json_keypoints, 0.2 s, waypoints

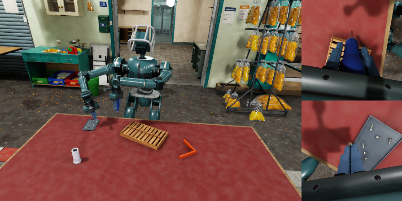R 485 -260 837, -7 19 -98, 75 -63 -18, 2. L 471 -74 961, 0 0 -100, -99 17 0, 36. Base. Camera 1544 399 1625, -87 -18 -47, -22 98 3
{"right": {"points": [493.8, -283.3, 954.4, 477.0, -253.2, 838.9, 493.4, -266.9, 835.0]}, "left": {"points": [470.8, -73.7, 1081.3, 443.4, -68.9, 961.3, 498.2, -78.3, 961.3]}, "base": [0.0, 0.0, 0.000]}

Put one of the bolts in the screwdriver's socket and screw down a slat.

{"right": {"points": [466.0, -257.3, 932.9, 467.0, -181.7, 839.1, 484.8, -189.7, 835.0]}, "left": {"points": [470.2, -72.9, 1082.8, 460.3, -71.1, 962.8, 480.1, -74.5, 962.8]}}
